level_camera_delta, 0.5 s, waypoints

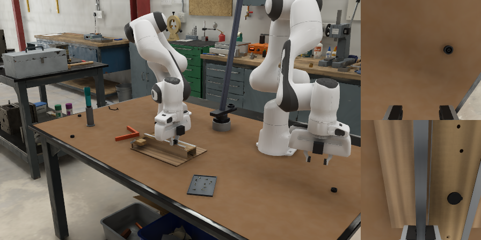R -37 608 1467, 0 100 0, 66 0 75, 10. L 475 548 1137, 0 100 1, 91 1 -42, 44. Camera 686, 0 33 95, 100 1 0

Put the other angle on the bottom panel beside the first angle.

R500500500500500500497 L579541517499474500500
